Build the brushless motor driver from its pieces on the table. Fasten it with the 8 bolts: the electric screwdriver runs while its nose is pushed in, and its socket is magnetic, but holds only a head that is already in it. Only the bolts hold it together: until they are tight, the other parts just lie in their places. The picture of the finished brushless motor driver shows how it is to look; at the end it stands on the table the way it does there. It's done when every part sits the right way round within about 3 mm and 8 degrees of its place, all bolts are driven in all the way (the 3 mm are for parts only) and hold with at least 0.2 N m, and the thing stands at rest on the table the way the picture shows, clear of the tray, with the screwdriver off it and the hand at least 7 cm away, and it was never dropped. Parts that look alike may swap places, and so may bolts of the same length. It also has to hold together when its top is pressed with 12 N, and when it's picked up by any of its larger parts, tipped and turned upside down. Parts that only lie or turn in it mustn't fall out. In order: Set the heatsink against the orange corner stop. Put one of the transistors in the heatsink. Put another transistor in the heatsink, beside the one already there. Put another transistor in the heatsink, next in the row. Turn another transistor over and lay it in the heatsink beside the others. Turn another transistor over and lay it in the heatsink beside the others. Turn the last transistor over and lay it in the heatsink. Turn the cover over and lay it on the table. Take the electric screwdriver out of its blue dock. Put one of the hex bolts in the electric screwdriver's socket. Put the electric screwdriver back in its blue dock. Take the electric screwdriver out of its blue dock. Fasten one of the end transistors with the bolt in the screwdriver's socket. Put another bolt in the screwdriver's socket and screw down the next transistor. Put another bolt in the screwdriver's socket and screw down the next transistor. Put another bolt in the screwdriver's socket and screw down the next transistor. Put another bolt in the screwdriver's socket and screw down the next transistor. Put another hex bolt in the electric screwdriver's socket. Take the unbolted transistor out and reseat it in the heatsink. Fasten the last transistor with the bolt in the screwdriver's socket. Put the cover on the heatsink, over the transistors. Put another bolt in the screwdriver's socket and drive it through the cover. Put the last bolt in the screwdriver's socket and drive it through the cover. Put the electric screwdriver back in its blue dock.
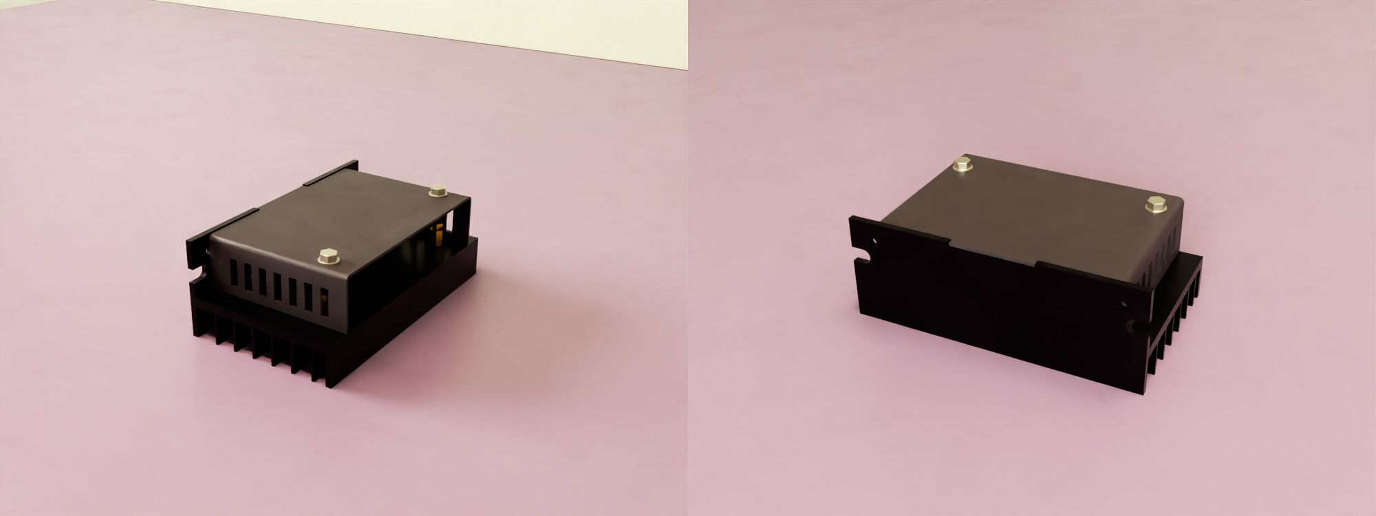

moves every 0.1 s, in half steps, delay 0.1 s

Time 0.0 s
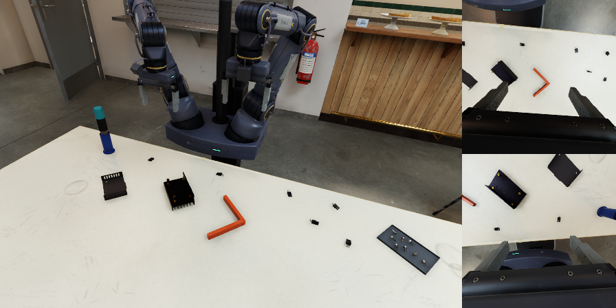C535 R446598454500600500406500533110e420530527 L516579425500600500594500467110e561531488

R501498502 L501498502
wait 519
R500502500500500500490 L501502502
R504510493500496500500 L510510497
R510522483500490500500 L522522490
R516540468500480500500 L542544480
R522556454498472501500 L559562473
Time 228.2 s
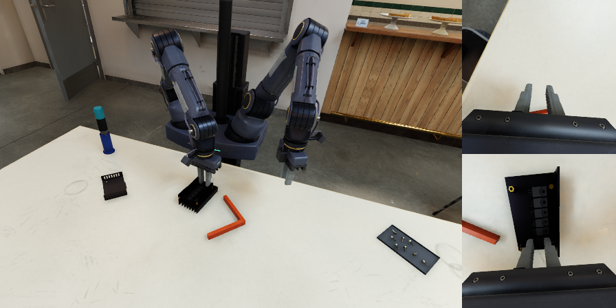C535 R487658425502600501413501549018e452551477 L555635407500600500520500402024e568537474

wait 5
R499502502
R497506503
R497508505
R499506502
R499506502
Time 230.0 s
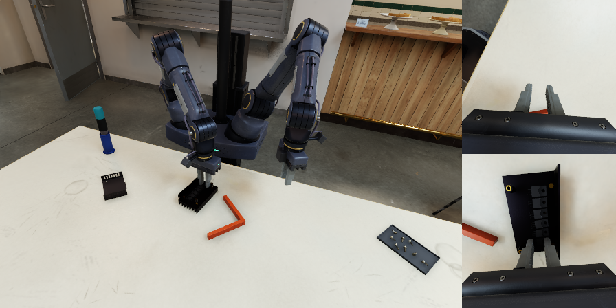C535 R487659425502600501413501549018e452552476 L555635407500600500520500402024e568537474

hold
hold
R499500502
R499502502
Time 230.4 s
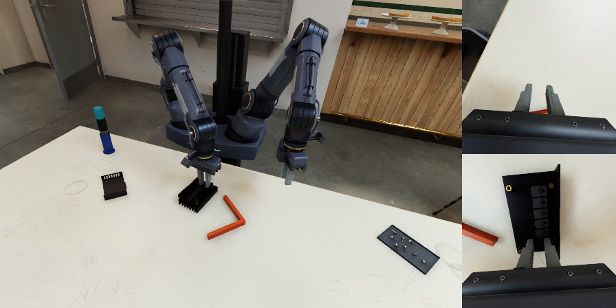C535 R487659425502600501413501549018e452552476 L555635407500600500520500402024e568537474

R499504502
hold
hold
hold
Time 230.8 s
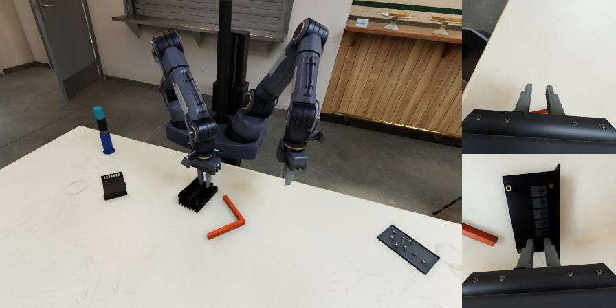C535 R487659425502600501413501549018e452552476 L555635407500600500520500402024e568537474

hold
hold
hold
hold
Re508500500
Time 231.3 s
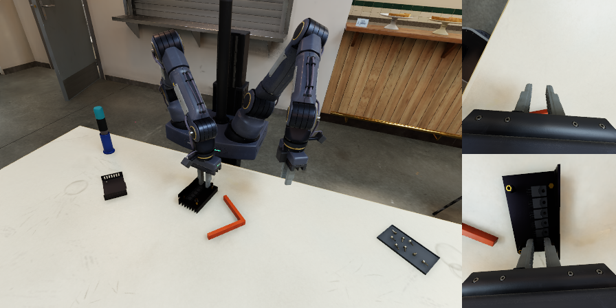C535 R487659425502600501413501549018e452552476 L555635407500600500520500402024e568537474

hold
hold
hold
hold
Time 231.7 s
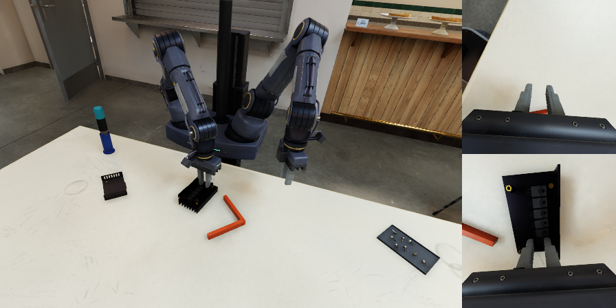C535 R487659425502600501413501549018e453552476 L555635407500600500520500402024e568537474

hold
hold
hold
hold
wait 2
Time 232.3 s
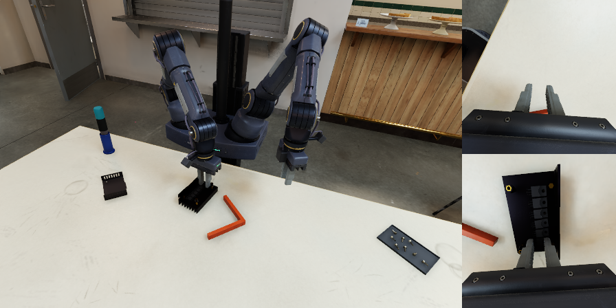C535 R487659425502600501413501549018e453552476 L555635407500600500520500402024e568537474

hold
hold
hold
hold
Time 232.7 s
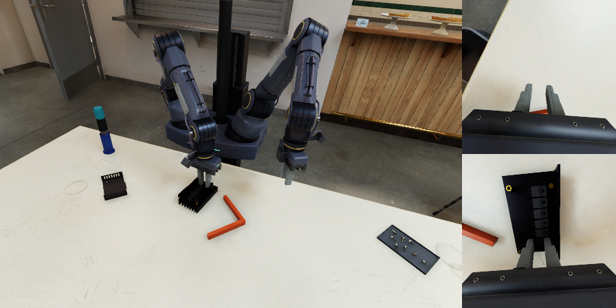C535 R487659425502600501413501549018e453552476 L555635407500600500520500402024e568537474

hold
hold
hold
hold
hold
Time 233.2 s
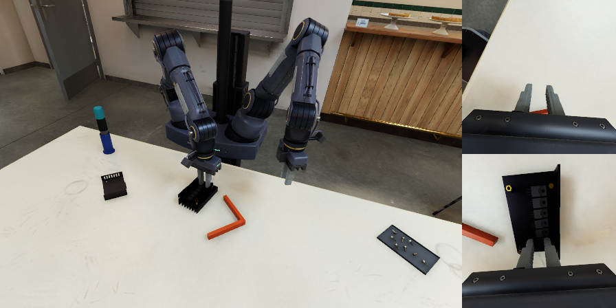C535 R487659425502600501413501549018e453552476 L555635407500600500520500402024e568537474

hold
hold
hold
hold
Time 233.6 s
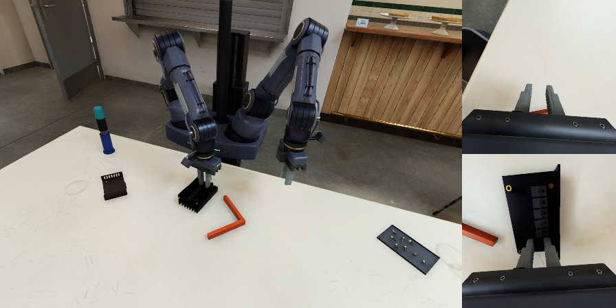C535 R487659425502600501413501549018e453552476 L555635407500600500520500402024e568537474

hold
hold
hold
hold
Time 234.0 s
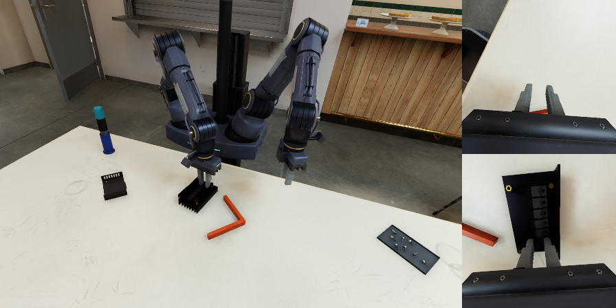C535 R487660425502600501413501549018e453552476 L555635407500600500520500402024e568537474

hold
hold
hold
hold
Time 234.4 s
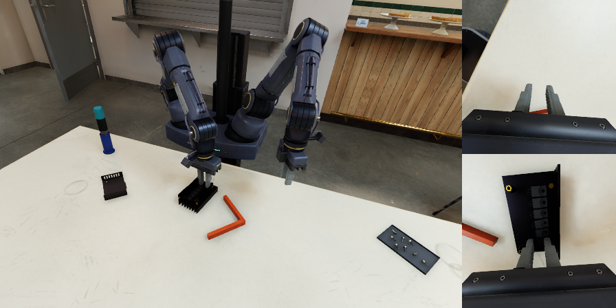C535 R487660425502600501413501549018e453552476 L555635407500600500520500402024e568537474

hold
hold
hold
hold
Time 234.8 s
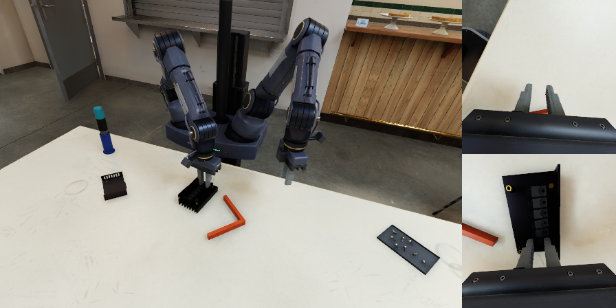C535 R487660425502600501413501549018e453552476 L555635407500600500520500402024e568537474

hold
hold
hold
hold
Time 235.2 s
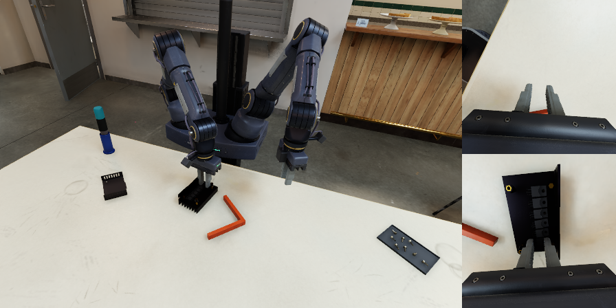C535 R487660425502600501413501549018e453552476 L555635407500600500520500402024e568537474

hold
hold
hold
hold
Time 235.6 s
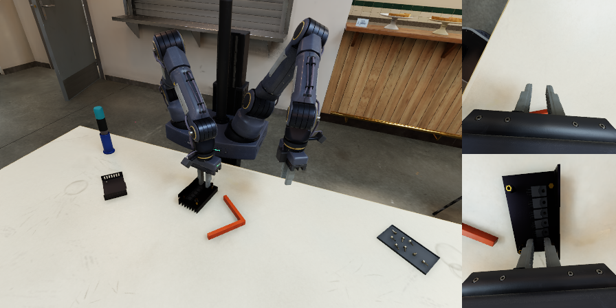C535 R487660425502600501413501549018e453552476 L555635407500600500520500402024e568537474

hold
hold
hold
hold
hold
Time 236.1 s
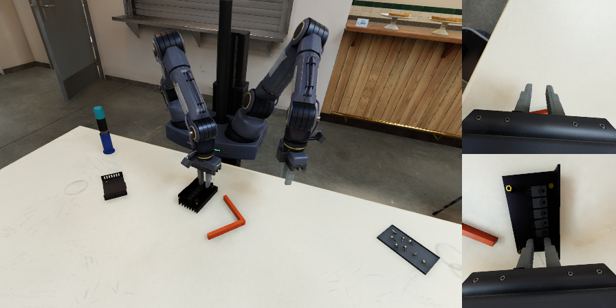C535 R487660425502600501413501549018e453552476 L555635407500600500520500402024e568537474

hold
hold
hold
hold
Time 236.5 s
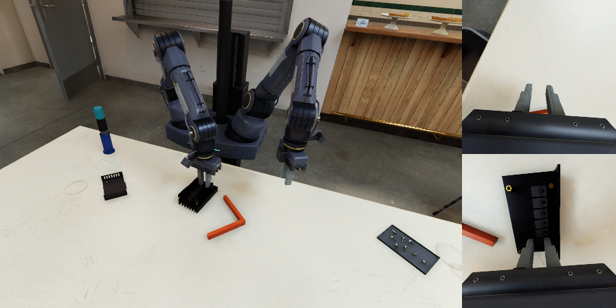C535 R487660425502600501413501549018e453552476 L555635407500600500520500402024e568537474

hold
hold
hold
hold
hold
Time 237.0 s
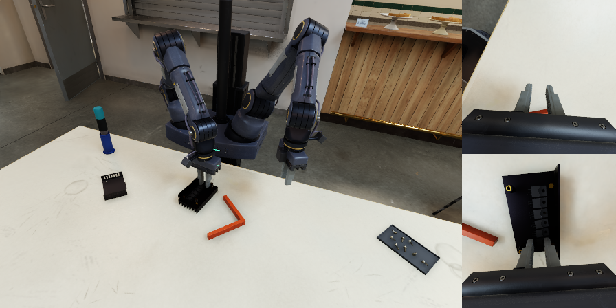C535 R487660425502600501413501549018e453552476 L555635407500600500520500402024e568537474

hold
hold
hold
hold
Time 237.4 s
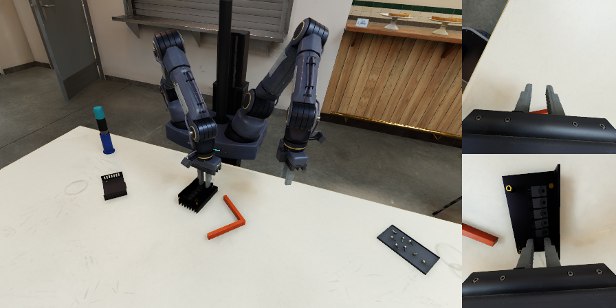C535 R487660425502600501413501549018e453552476 L555635407500600500520500402024e568537474

hold
hold
hold
R499504502500500500514
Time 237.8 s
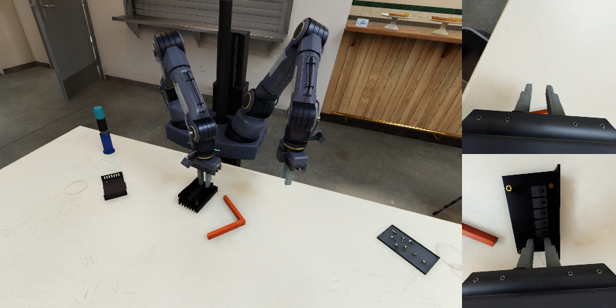C535 R487660425502600501413501549018e453552476 L555635407500600500520500402024e568537474

R499504502500500500504
L499498502500500500540
R499502502 L497498503501496504540
R497496505 L491496505502490508540
